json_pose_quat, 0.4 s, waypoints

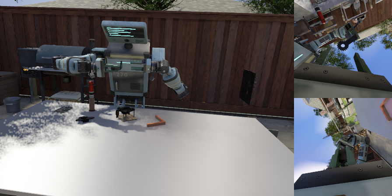R 506 -34 351, -1 100 0, -26 0 -97, 20. L 442 64 368, 0 -100 0, 82 0 58, 72. Base. Camera 1736 172 522, -96 0 -28, -2 100 5
{"right": {"position": [0.506, -0.034, 0.351], "rotation": [0.700, -0.702, 0.089, 0.096], "gripper": 0.020}, "left": {"position": [0.442, 0.064, 0.368], "rotation": [0.628, 0.627, 0.327, -0.324], "gripper": 0.072}, "base": [0.000, 0.000, 0.000]}

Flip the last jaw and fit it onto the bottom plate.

{"right": {"position": [0.506, -0.017, 0.351], "rotation": [0.701, -0.701, 0.090, 0.096], "gripper": 0.000}, "left": {"position": [0.442, 0.063, 0.368]}}
